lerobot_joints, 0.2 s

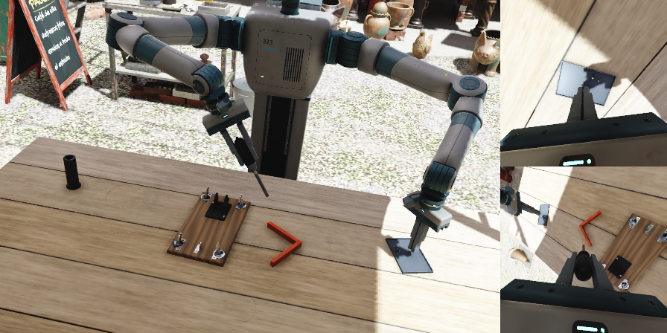R joints 103 34 -104 105 -69 53 46, 596 -24 247, 1 50 -86, 30 -83 -48, 33. L joints 89 60 -112 83 93 -70 153, 608 508 41, -3 0 -100, -75 -66 2, 2. Torso joints 687. Base. Camera 1760 149 982, -83 -12 -54, -19 98 8
{"right_j1.pos": 103.3, "right_j2.pos": 34.0, "right_j3.pos": -104.0, "right_j4.pos": 104.5, "right_j5.pos": -68.6, "right_j6.pos": 52.8, "right_j7.pos": 46.2, "right_grip.pos": 26, "left_j1.pos": 89.4, "left_j2.pos": 59.9, "left_j3.pos": -111.6, "left_j4.pos": 82.7, "left_j5.pos": 93.2, "left_j6.pos": -69.6, "left_j7.pos": 153.4, "left_grip.pos": 1, "t1.pos": 686.8, "forward.pos": 0.0, "left.pos": 0.0, "turn_left.pos": 0.0}

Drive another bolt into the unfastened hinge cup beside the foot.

{"right_j1.pos": 101.1, "right_j2.pos": 35.9, "right_j3.pos": -103.4, "right_j4.pos": 105.2, "right_j5.pos": -68.7, "right_j6.pos": 50.4, "right_j7.pos": 44.5, "right_grip.pos": 18, "left_j1.pos": 89.8, "left_j2.pos": 60.2, "left_j3.pos": -108.0, "left_j4.pos": 86.7, "left_j5.pos": 99.1, "left_j6.pos": -70.0, "left_j7.pos": 148.8, "left_grip.pos": 0, "t1.pos": 686.1, "forward.pos": 0.2, "left.pos": -0.2, "turn_left.pos": 0.0}
